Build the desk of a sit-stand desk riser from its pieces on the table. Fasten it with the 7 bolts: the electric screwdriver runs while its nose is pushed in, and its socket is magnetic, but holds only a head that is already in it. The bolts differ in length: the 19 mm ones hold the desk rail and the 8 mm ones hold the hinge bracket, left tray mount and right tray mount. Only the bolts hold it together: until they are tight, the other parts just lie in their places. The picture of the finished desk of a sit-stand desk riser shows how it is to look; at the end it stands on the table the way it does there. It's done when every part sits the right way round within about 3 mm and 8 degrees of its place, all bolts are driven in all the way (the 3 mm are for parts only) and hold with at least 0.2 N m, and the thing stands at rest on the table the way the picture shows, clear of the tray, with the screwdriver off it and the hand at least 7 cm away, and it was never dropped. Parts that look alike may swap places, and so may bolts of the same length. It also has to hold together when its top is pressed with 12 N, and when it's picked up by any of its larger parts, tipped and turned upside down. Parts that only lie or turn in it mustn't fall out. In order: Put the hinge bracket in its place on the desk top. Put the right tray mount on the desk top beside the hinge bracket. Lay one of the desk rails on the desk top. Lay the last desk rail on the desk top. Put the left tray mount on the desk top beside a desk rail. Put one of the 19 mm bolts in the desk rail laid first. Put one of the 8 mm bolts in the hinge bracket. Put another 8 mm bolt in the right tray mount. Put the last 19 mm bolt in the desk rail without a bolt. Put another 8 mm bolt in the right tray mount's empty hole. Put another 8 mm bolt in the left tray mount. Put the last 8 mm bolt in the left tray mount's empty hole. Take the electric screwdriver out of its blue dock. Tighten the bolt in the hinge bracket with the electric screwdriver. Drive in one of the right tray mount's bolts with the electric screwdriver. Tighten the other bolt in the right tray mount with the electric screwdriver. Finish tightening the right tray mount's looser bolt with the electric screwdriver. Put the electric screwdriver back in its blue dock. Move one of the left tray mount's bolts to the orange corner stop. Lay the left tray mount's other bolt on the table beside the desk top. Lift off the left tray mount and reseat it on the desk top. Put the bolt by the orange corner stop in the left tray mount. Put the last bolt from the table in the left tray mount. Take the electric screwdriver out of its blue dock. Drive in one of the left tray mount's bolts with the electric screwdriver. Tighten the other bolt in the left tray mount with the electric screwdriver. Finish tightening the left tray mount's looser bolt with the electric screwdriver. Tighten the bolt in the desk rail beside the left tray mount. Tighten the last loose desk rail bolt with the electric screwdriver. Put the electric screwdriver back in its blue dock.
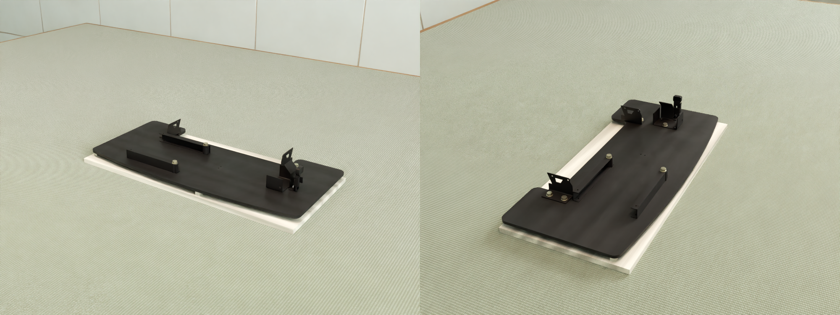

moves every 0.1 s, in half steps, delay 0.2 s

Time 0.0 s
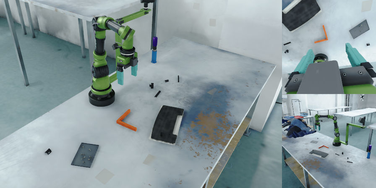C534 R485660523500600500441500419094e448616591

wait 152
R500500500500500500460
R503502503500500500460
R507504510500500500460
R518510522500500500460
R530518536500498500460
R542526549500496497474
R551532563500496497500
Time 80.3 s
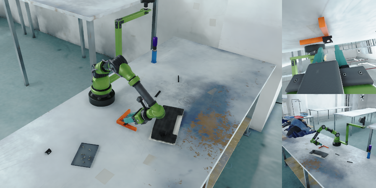C534 R484730535430557544447500415033e473651545

hold
hold
hold
Re543486536
hold
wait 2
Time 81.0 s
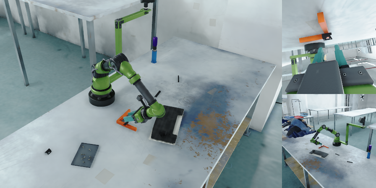C534 R484728535430556544447501415033e477649549

R500500500
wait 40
R500500500500500500486
R500498500497502500500
R500496500492504500500
R500496503474514498500
R500498503457528496500
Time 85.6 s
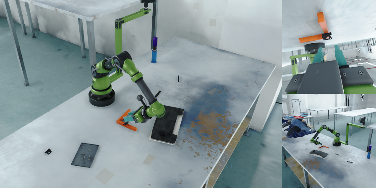C534 R484728535430557544446500416033e478648550

R501500501446538494500
R500504500442546492500
R499508501442554490500
R500508500443558485500
R500508500447562484500
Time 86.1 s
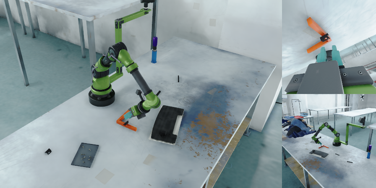C534 R484728535444575535425472440019e471637557

R500508500450566481500
R500506500454568479500
R501506499458570475500
R501508499465572470500
R501510499470568470500
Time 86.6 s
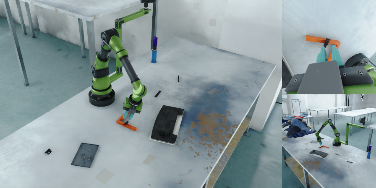C534 R484730536474595516404473509019e461624571

R500514497481546480500
R501516499493522490500
R500514500
R500510500
hold
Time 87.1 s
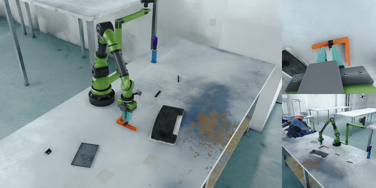C534 R484734535499600501419499558019e455620579

hold
hold
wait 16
R500502500499500499490
R500504500
R500512500
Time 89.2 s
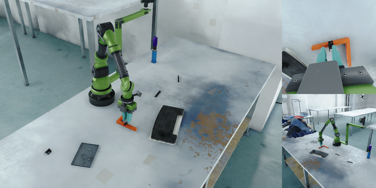C534 R484735535499600501419499558019e455620578

R499524501
R499526501
R501518501
R501508501500500500491
R500502500
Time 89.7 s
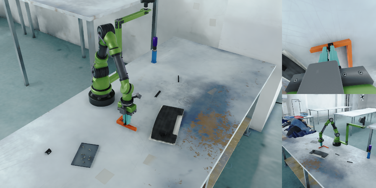C534 R484740535500600500419500558009e457621575

hold
hold
hold
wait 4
Re509500505
hold
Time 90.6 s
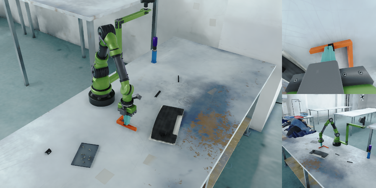C534 R484740535500600500419500558000e457621575

hold
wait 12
R500498500
R499494501
R504480498
R513462495500496500500
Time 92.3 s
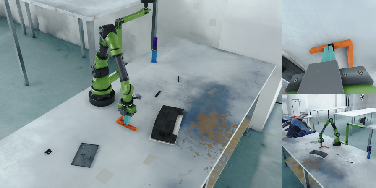C534 R484740535500600500419500558000e458621576

R536456490500480500500
R567464480500458500500
R587474474501434499500
R594484475501412499500
R594492475500400500500
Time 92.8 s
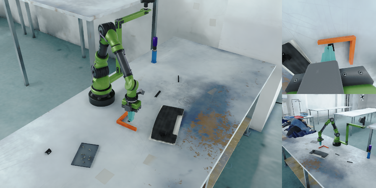C534 R492731533500600500410500544000e458620578

R594496475500398500500
R594500475500400497500
R592502474500400497500
R594506472500402497500
R595512473500406497500
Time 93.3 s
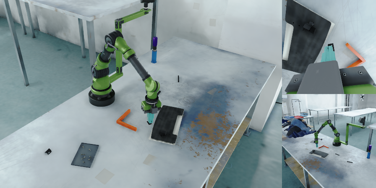C534 R519729526500600501410500456000e468629567

R585522475499424499500
R571536482499450499500
R548540487499474499500
R522536493
R504526496499498499500
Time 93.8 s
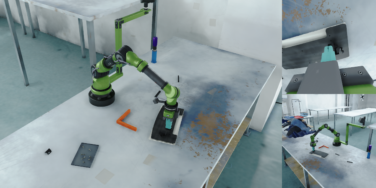C534 R542734519500600501466501406000e481645555

R499516499
hold
R500502500
hold
hold
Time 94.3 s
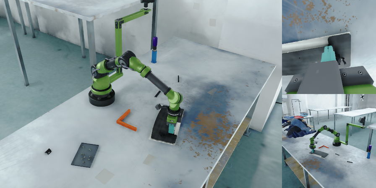C534 R545740518501600500470501405000e484649554

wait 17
R500502500
R500504500
R500506500
R500506500
R500504500
hold
